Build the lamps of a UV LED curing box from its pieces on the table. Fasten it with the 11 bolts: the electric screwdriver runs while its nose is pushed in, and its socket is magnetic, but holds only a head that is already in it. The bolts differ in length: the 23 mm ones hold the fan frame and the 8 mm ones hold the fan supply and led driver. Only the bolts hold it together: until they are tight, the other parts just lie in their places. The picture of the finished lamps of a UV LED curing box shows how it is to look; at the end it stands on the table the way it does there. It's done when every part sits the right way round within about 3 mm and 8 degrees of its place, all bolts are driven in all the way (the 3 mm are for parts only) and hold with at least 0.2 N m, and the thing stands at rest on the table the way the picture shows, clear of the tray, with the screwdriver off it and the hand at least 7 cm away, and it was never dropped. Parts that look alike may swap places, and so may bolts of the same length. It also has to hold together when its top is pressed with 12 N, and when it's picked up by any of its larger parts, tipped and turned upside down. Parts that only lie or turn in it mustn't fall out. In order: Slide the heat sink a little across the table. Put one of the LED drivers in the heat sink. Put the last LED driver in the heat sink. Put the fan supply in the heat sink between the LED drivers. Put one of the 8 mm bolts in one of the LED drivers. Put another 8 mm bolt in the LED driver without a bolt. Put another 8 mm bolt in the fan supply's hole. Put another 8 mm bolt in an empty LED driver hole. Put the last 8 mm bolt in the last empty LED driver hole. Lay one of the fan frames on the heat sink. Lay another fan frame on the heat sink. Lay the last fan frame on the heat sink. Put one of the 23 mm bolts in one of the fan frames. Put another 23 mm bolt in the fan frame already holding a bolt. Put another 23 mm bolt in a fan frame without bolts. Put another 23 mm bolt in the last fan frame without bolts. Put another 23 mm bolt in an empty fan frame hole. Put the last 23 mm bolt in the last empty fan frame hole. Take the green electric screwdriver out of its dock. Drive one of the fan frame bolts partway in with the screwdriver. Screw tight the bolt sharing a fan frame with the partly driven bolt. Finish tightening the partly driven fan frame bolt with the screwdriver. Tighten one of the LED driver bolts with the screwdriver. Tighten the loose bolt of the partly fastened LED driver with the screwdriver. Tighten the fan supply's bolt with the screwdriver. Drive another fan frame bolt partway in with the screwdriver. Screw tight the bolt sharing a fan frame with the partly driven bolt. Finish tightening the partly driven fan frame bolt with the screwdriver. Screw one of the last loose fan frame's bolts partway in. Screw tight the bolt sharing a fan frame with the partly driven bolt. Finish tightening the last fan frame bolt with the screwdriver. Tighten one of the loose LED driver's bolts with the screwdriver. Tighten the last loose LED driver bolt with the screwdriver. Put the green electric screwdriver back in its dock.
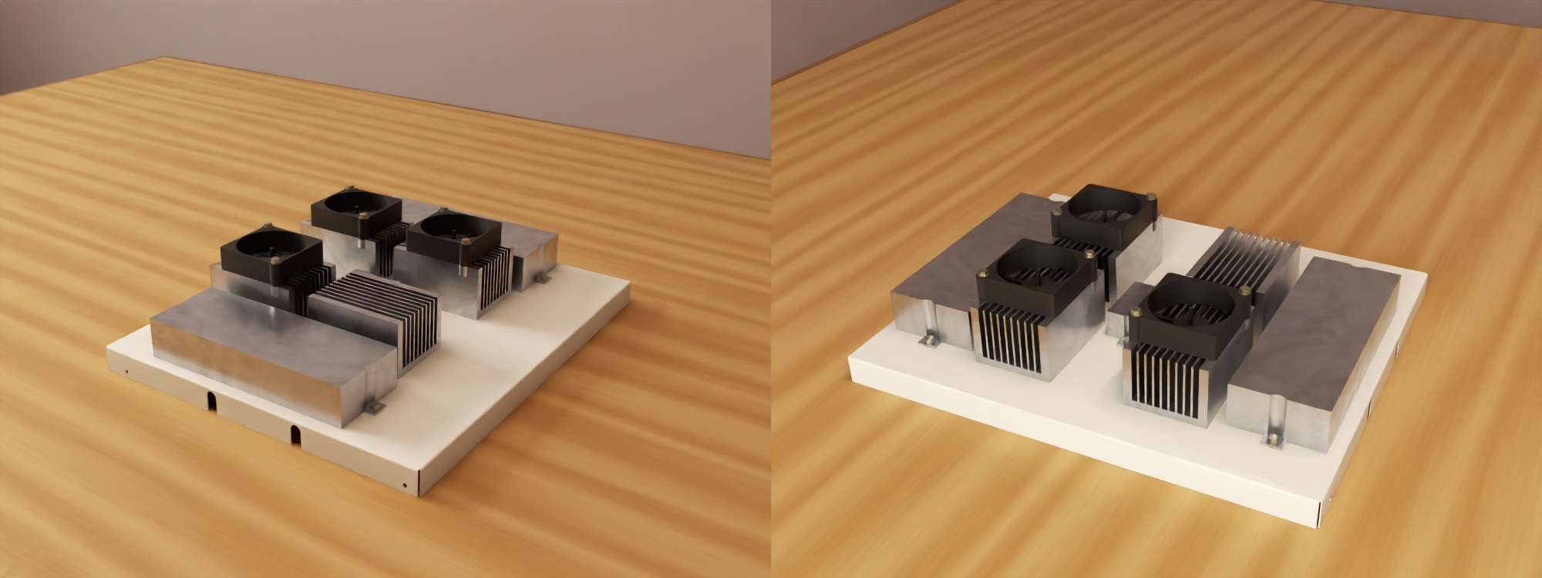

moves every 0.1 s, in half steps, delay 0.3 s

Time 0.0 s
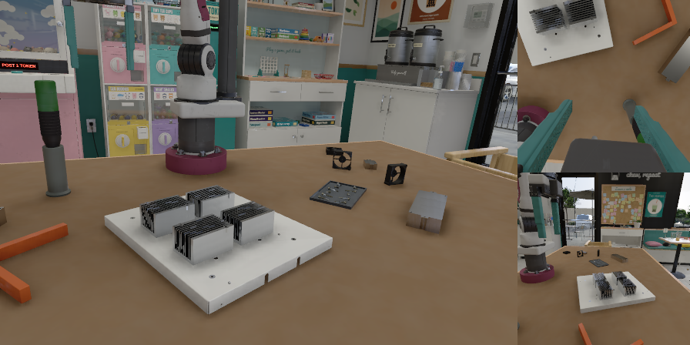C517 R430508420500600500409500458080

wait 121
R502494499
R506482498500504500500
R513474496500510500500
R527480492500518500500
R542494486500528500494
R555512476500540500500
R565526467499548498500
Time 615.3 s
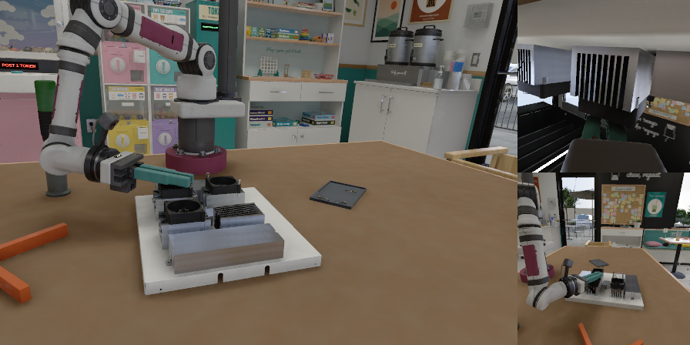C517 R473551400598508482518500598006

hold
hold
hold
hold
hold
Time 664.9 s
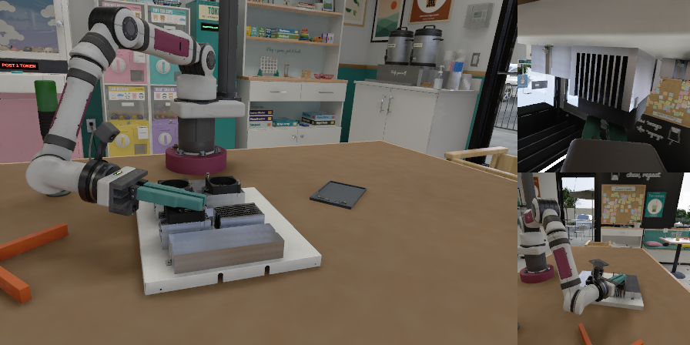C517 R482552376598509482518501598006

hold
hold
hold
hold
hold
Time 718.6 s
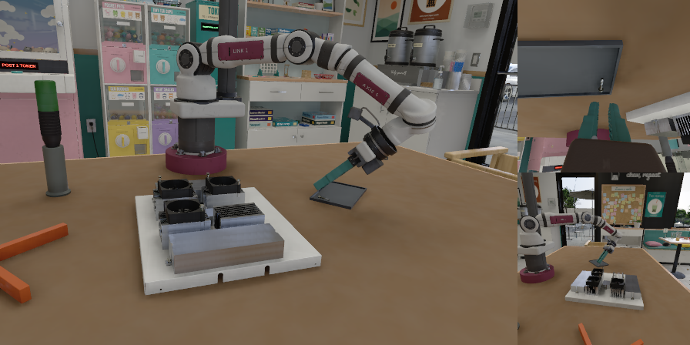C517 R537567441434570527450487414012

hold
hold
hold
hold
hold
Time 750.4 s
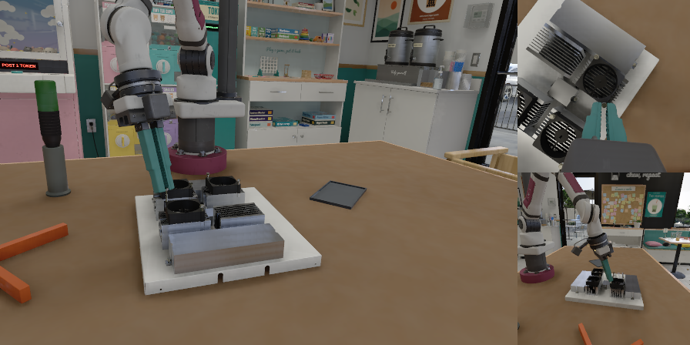C517 R464552384525595480436501424006

R500508500
R500508500
R500508500
hold
R500504500
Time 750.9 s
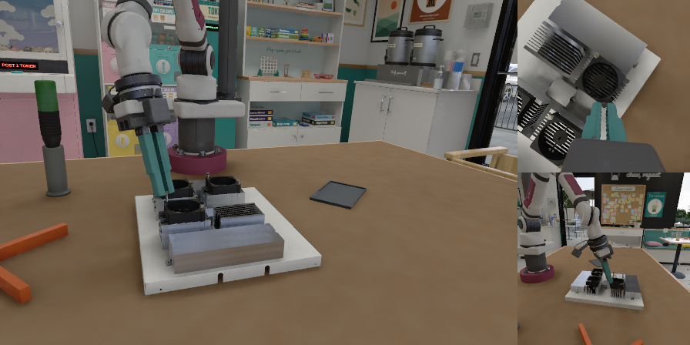C517 R464554384525595480436501423006

R500504500
R499504498
hold
R500502500
hold
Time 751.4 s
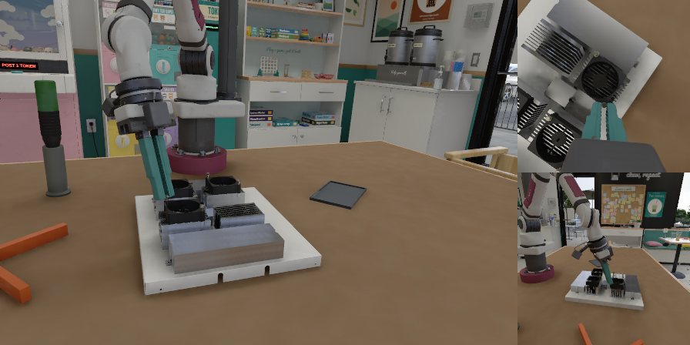C517 R464555384525595480436501423006

hold
hold
hold
hold
hold
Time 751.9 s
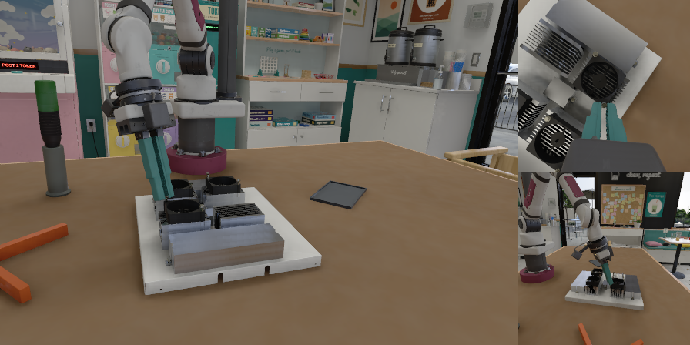C517 R464555383525595480436500424006

hold
hold
hold
hold
hold
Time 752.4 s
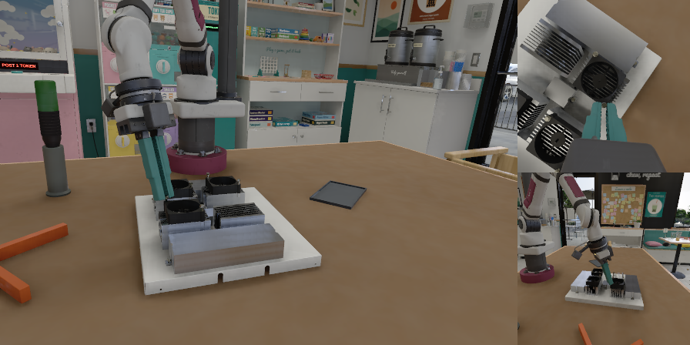C517 R464555383525595480436501424006

hold
hold
hold
hold
hold
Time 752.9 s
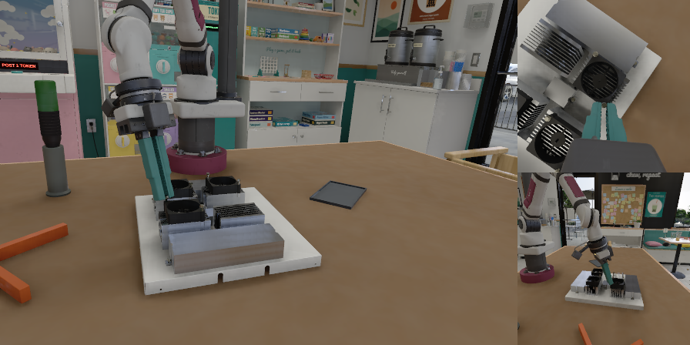C517 R464555383525595480436501424006

hold
hold
hold
hold
hold
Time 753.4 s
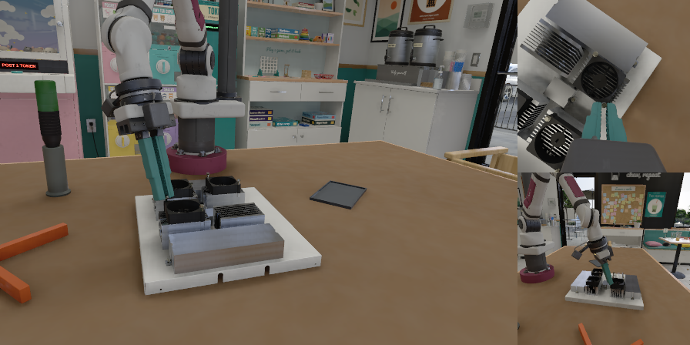C517 R464555383525595480436501424006

hold
hold
hold
hold
hold
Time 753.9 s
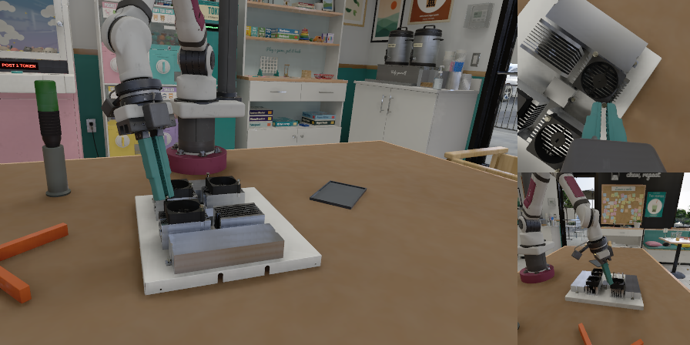C517 R464555383525595480436501424006

hold
hold
hold
hold
hold
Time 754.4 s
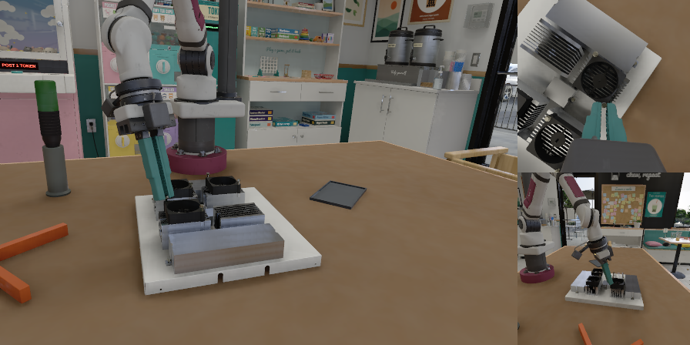C517 R464555383525595480436501424006

hold
hold
hold
hold
hold
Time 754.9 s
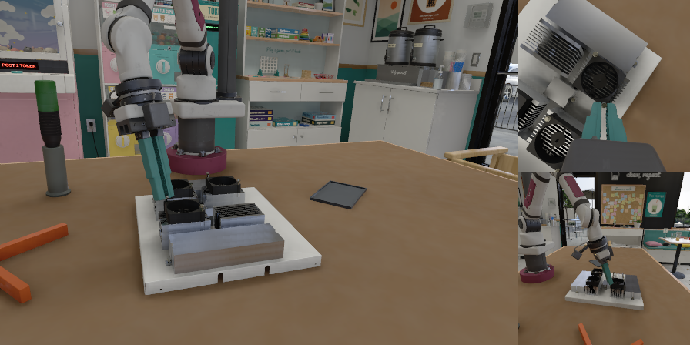C517 R464555383525595480436501424006

hold
hold
hold
hold
hold
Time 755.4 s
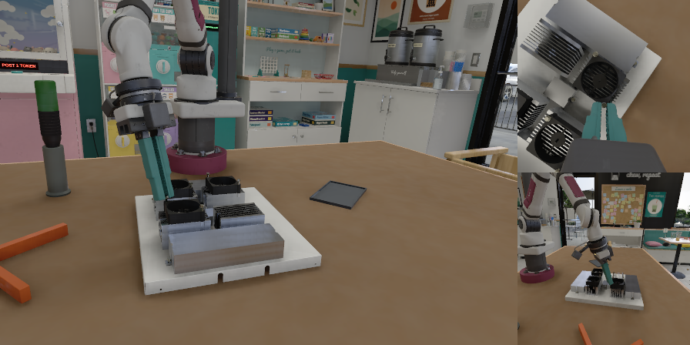C517 R464555383525595480436501424006

hold
hold
hold
hold
hold
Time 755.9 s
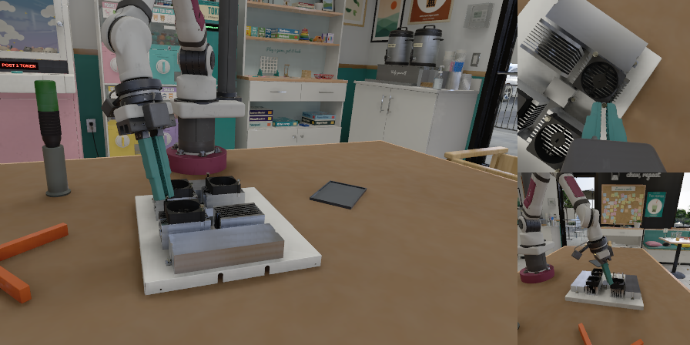C517 R464555383525595480436501424006

hold
hold
hold
hold
hold
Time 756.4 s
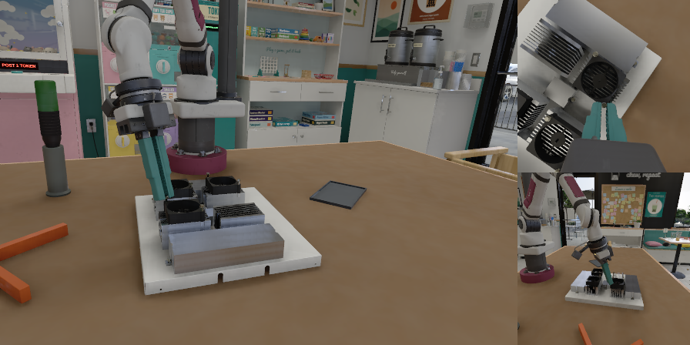C517 R464555383525595480436501424006

hold
hold
hold
hold
R500502500500500500514
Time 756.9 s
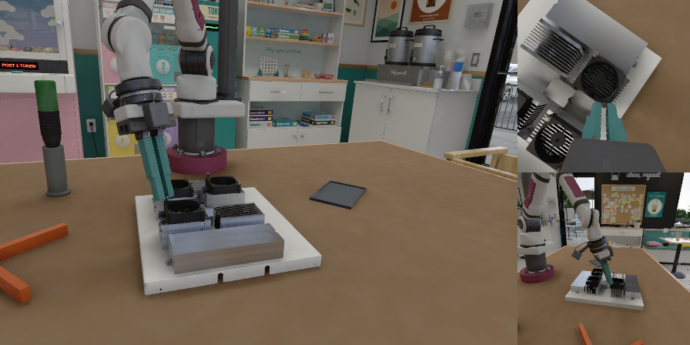C517 R464555383525595480436501424006

R500502500500500500506
hold
hold
hold
hold
